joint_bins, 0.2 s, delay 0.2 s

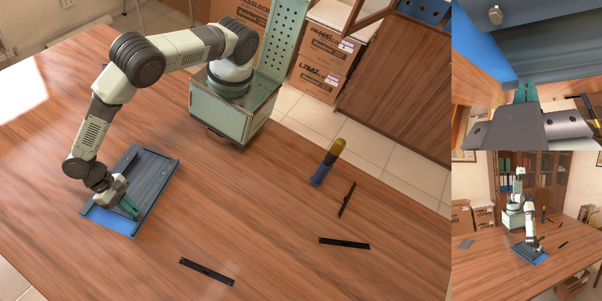R joints 8 70 -7 80 49 62 28, 503 -6 795, -16 62 -77, -97 -25 0, 6. Camera 781 397 1703, -56 -28 -78, -57 81 12

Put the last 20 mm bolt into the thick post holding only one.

128 127 128 129 129 127 128 57
